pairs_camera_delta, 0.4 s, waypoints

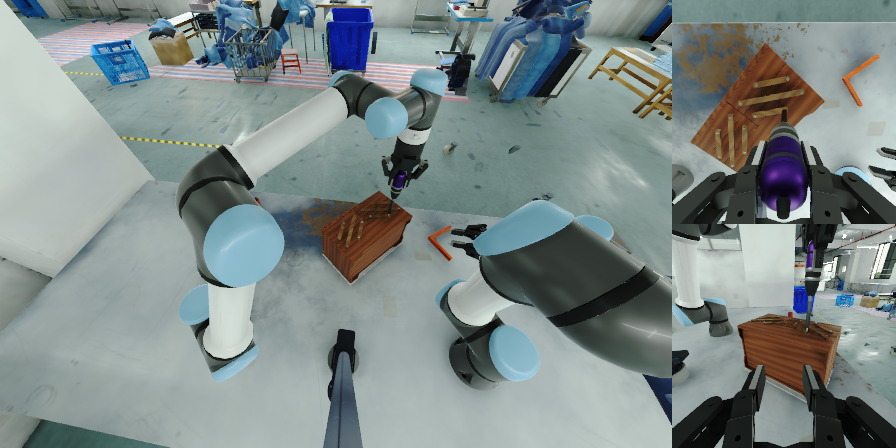R 396 46 721, -94 -16 31, 32 -75 57, 40. L 198 -136 705, -1 61 79, 99 12 -8, 35. Camera 856, 0 -60 -80

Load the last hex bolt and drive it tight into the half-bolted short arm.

R: position x=+0 y=+0 z=+0 rotation rx=-0.1 ry=+0.0 rz=+0.0 | L: position x=+0 y=+3 z=+1 grip=-10
